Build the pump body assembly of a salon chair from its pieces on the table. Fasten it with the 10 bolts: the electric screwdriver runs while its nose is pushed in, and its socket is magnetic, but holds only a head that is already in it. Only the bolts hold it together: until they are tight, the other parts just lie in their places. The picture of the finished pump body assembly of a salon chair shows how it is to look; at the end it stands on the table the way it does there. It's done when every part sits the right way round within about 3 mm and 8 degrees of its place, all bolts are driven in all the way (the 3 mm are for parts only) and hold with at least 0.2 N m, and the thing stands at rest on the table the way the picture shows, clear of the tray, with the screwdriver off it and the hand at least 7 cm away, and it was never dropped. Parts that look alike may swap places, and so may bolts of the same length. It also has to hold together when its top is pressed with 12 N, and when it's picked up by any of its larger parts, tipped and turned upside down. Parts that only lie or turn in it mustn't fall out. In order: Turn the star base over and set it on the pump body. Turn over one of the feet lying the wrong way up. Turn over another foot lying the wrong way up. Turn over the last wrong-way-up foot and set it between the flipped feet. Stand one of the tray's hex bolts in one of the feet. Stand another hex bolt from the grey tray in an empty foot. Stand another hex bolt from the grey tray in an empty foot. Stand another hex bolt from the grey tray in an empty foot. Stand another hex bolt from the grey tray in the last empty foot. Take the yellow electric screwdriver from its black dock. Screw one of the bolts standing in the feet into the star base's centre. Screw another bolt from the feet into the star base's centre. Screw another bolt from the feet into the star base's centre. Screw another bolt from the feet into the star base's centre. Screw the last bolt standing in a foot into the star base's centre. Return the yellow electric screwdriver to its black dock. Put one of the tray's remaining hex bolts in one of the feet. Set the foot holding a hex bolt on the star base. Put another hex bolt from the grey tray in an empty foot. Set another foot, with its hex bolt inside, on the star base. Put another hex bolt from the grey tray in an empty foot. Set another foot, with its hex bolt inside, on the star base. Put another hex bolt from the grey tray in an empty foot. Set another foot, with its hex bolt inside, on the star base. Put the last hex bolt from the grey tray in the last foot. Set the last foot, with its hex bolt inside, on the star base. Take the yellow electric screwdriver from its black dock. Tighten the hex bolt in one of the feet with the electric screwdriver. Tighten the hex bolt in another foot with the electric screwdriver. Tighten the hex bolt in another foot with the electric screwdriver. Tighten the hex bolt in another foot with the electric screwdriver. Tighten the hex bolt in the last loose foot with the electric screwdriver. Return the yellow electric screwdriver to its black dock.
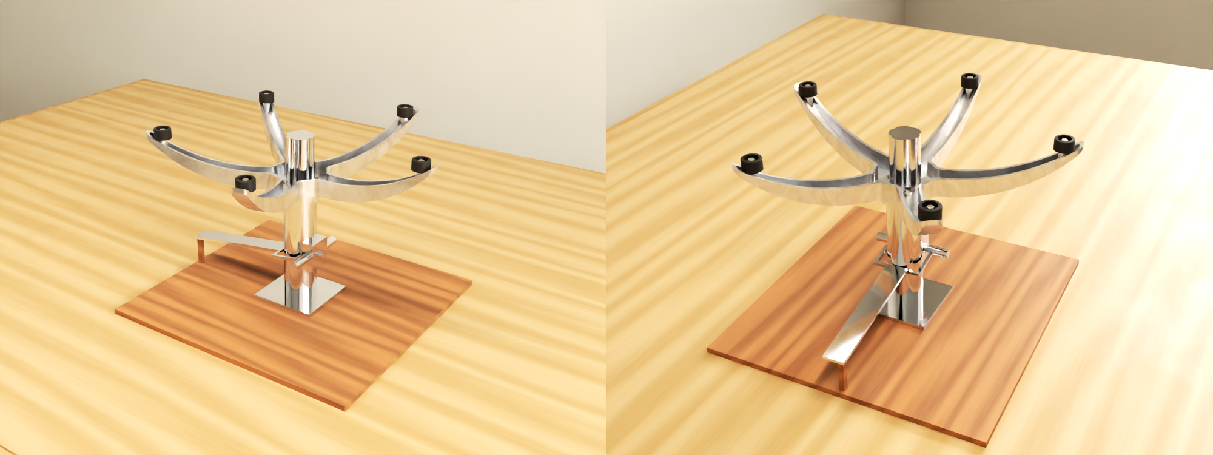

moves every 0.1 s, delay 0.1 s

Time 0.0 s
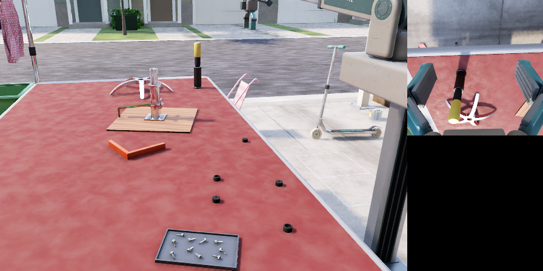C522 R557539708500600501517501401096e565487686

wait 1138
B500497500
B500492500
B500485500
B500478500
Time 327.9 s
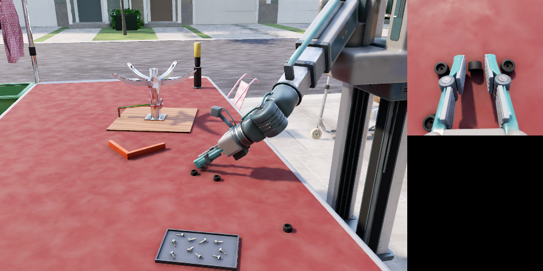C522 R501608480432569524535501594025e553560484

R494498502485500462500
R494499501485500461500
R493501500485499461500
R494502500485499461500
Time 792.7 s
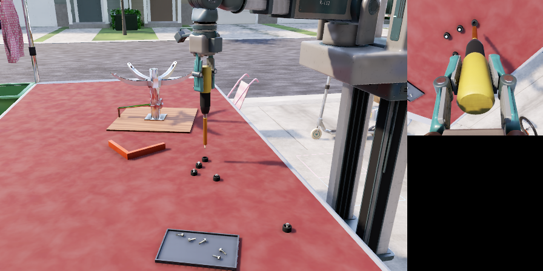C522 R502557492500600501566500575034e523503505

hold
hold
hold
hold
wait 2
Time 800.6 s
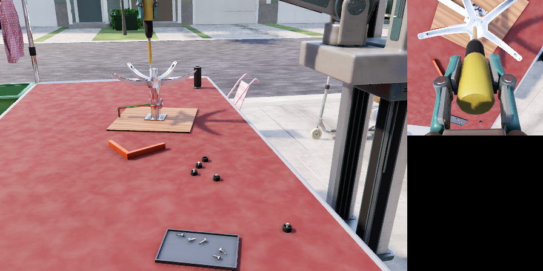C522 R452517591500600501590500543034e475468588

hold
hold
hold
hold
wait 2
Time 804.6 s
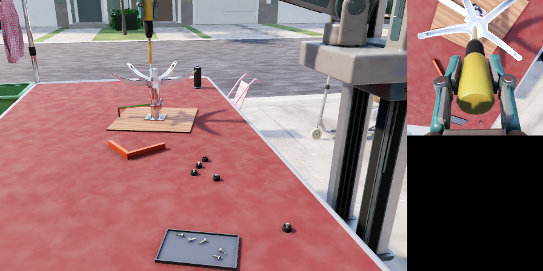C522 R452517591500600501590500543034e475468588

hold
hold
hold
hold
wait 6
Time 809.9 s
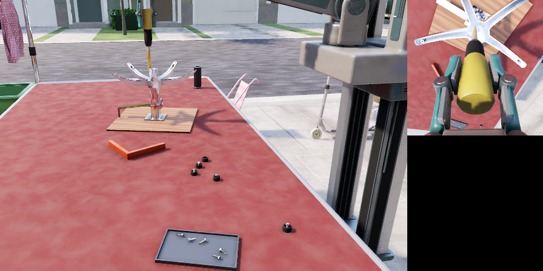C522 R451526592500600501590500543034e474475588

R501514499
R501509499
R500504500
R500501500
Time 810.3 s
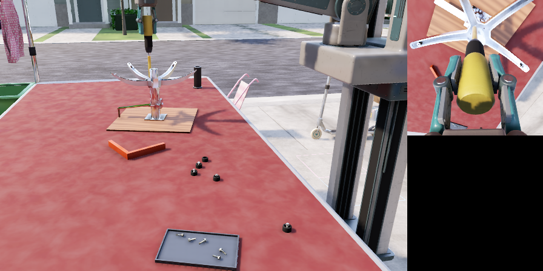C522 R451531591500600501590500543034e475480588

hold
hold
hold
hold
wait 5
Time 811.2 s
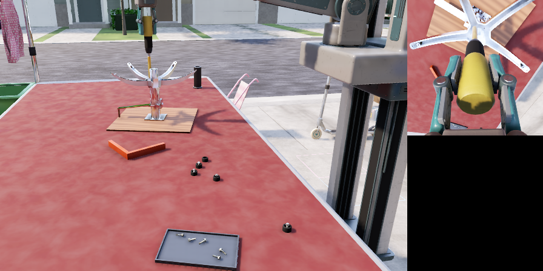C522 R451531591500600501590500543034e475480588

hold
hold
hold
hold
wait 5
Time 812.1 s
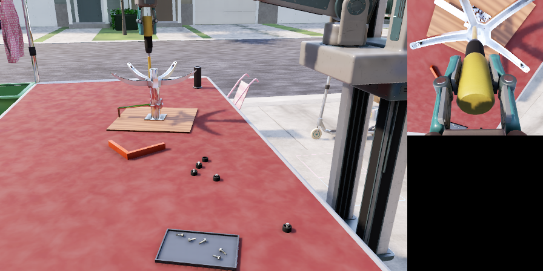C522 R451531591500600501590500543034e475480588

hold
hold
hold
hold
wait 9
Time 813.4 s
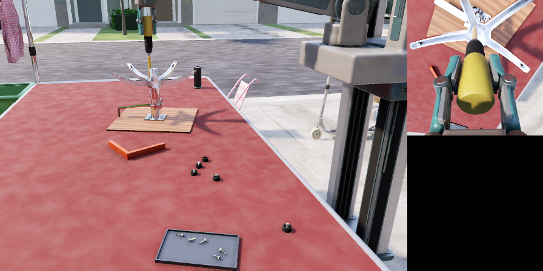C522 R451531591500600501590500543034e475480588

hold
hold
hold
hold
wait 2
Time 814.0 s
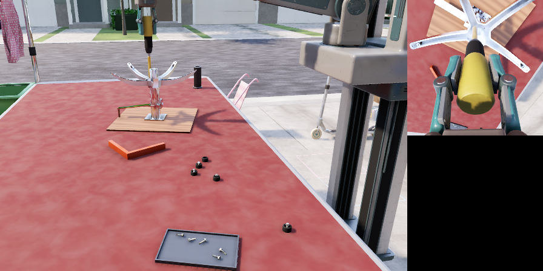C522 R451531591500600501590500543034e475480588

hold
hold
hold
hold
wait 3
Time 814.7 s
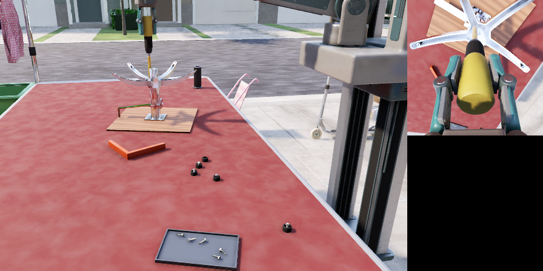C522 R451531591500600501590500543034e475480588

hold
hold
hold
hold
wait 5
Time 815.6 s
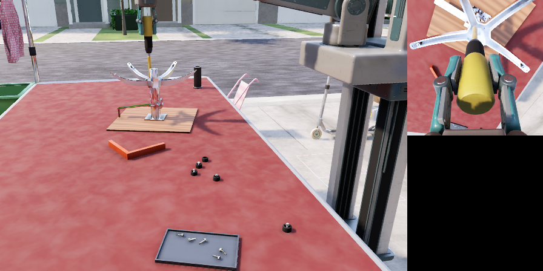C522 R451531591500600501590500543034e475480588

hold
hold
hold
hold
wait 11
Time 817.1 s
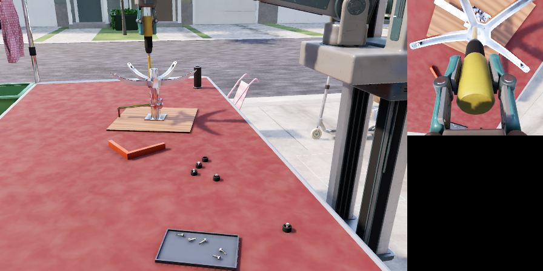C522 R451531591500600501590500543034e475480588

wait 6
R501499500
R502499500
hold
hold
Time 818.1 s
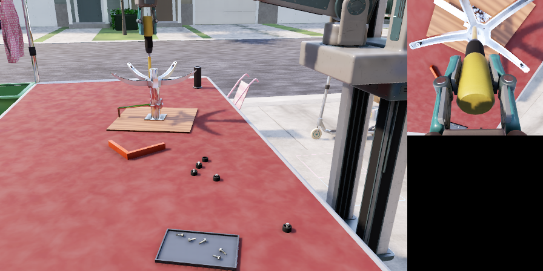C522 R451531591500600501590500543034e475480588

hold
hold
hold
hold
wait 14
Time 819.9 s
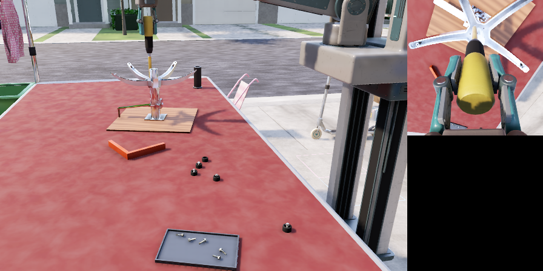C522 R451531591500600501590500543034e475480588

hold
hold
hold
hold
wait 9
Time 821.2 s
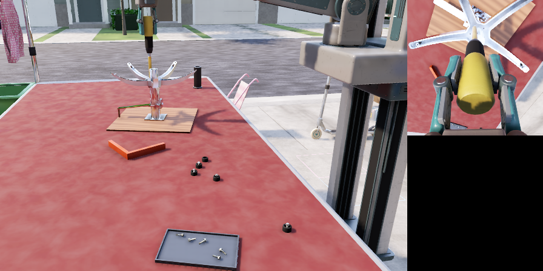C522 R451531591500600501590500543034e475480588

hold
hold
hold
hold
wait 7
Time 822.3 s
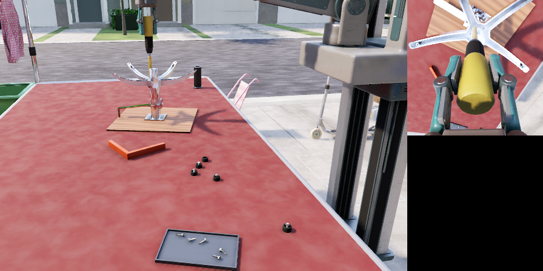C522 R451531591500600501590500543034e475480588

hold
hold
hold
hold
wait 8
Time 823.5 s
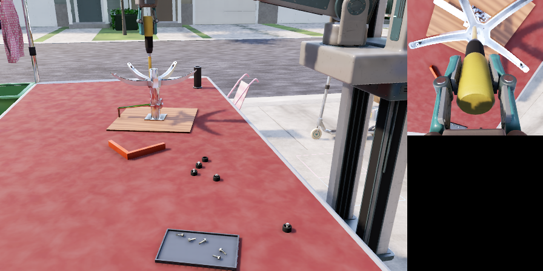C522 R451531591500600501590500543034e475480588

hold
hold
hold
hold
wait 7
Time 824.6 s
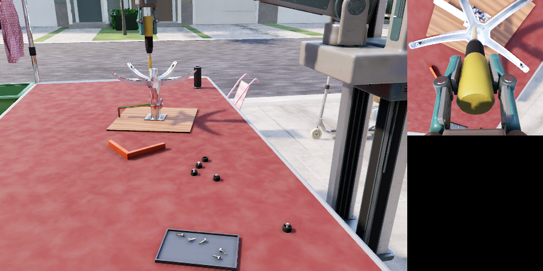C522 R451531591500600501590500543034e475480588

hold
hold
hold
hold
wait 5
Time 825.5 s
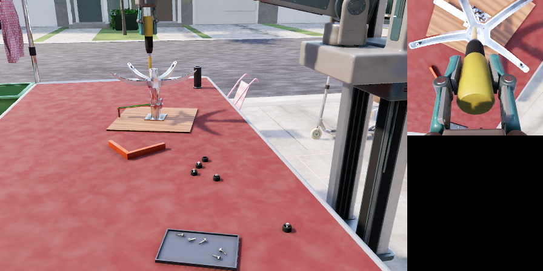C522 R451531591500600501590500543034e475480588

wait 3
R501501501
R501502501
R501503500
R500503500
R500504500
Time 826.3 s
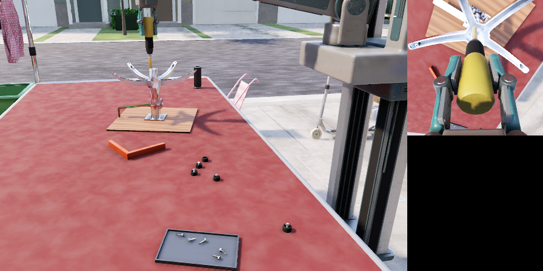C522 R451532592500600501590500543034e475481588

R499505500
R500505500
R500505500
R500504500
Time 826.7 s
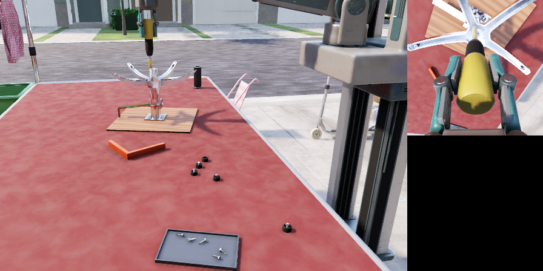C522 R451533592500600501590500543034e475483588

R500503500
R500499500
hold
hold
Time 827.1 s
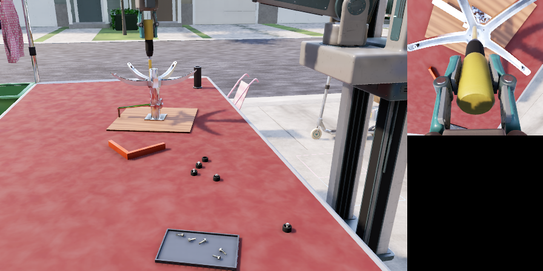C522 R451533592500600501590500543034e475483588

hold
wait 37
R500500501
R500501501
R500503501
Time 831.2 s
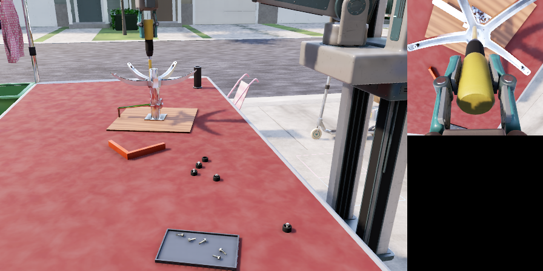C522 R451534592500600500590500543034e475483588

R500505500
hold
R500503500
hold
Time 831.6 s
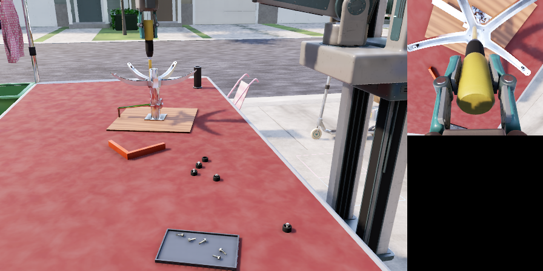C522 R451534592500600500590500543034e475483589

hold
R499503500
hold
hold
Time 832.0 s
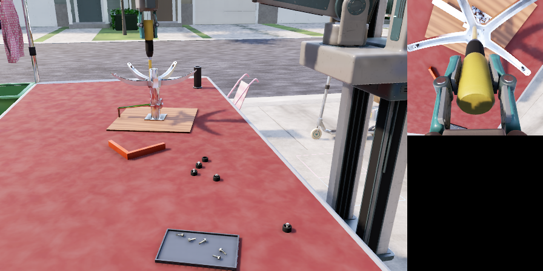C522 R451534592500600500590500543034e475483589

R500503500
hold
R500503500
hold
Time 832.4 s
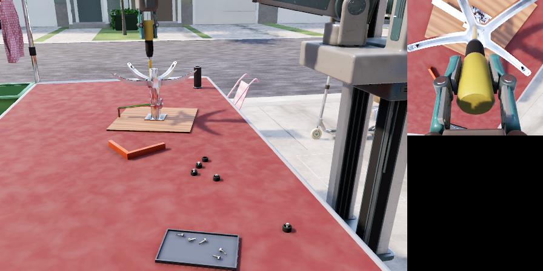C522 R451534592500600500590500543034e475483589

hold
R500503500
hold
R500503500
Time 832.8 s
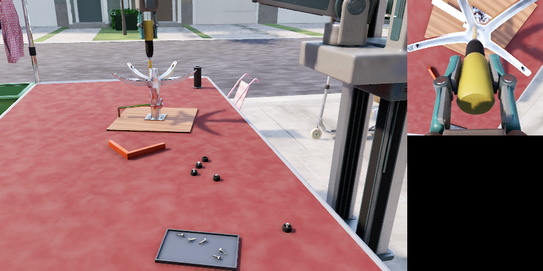C522 R451534592500600500590500543034e475484588

hold
hold
R500503500
hold
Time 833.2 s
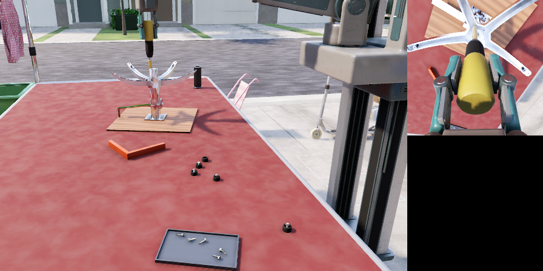C522 R451535592500600500590500543034e475484588

R500503500
hold
hold
R500503500
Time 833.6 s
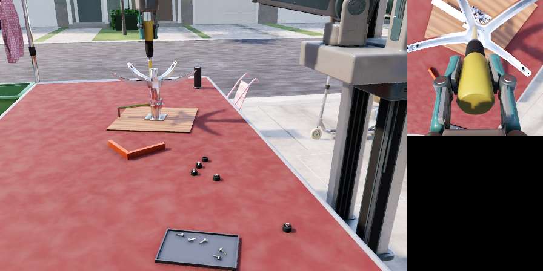C522 R451535592500600500590500543034e475484588

hold
hold
R500503500
hold
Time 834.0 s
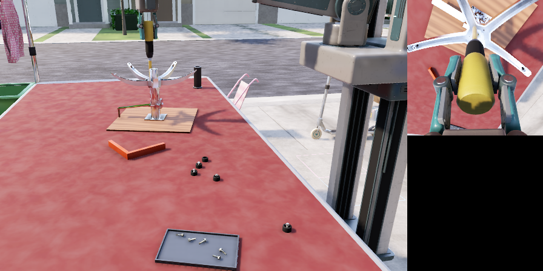C522 R451535592500600500590500543034e475484588

hold
R500503500
hold
hold
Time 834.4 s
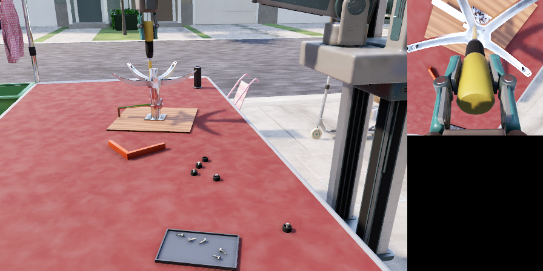C522 R451535592500600500590500543034e475484588

R500503500
hold
hold
R500503500
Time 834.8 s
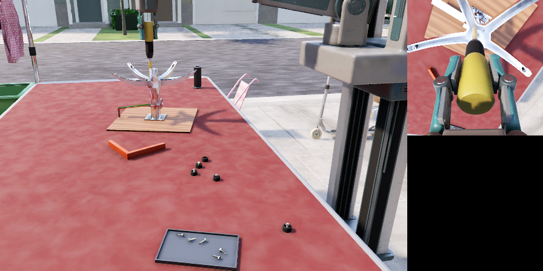C522 R451535592500600500590500543034e475484588

hold
hold
hold
hold
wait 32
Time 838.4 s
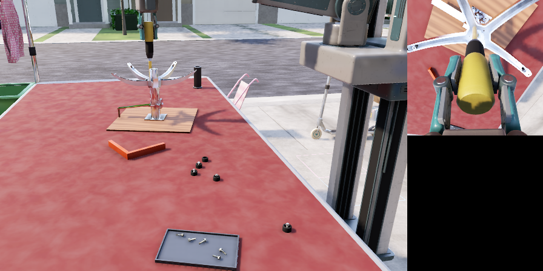C522 R451535592500600500590500543034e475484588

hold
hold
hold
hold
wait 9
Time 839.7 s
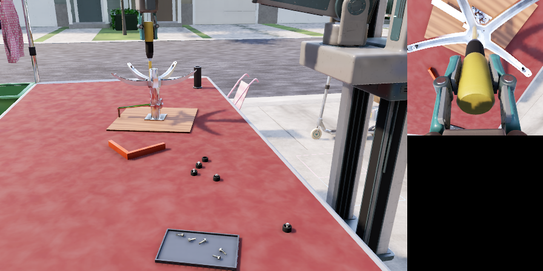C522 R451535592500600500590500543034e475484588

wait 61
R500501501
R500500501
R500497501
R500495500
R499491500
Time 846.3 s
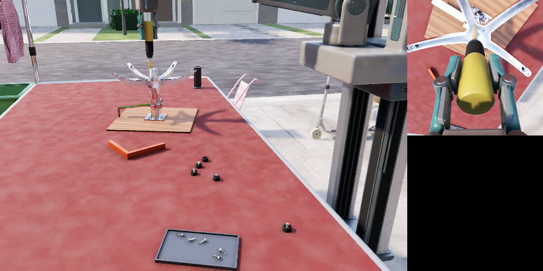C522 R451535592500600500590500543034e475484589

R499485500
R499477501
R499473501
R499468502
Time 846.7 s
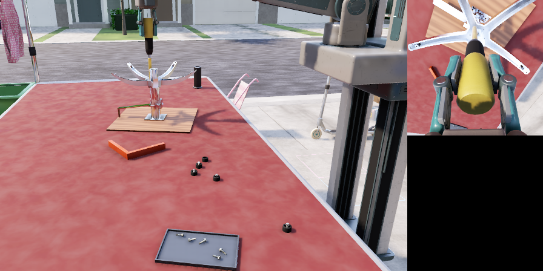C522 R451531592500600501590500543034e475481588

R499464501
R500464498
R502467492
R508473478500499500500
